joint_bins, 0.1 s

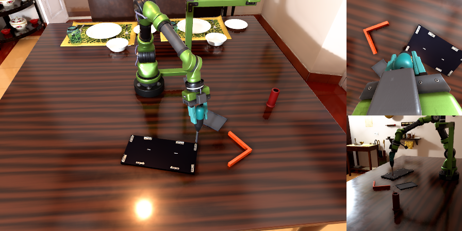R joints -1 20 29 98 -29 53 -3, 444 199 185, 31 13 -94, 41 -91 1, 40. Camera 1111 41 865, -71 6 -70, 9 100 0

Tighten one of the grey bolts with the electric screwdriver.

128 129 128 127 128 128 128 81
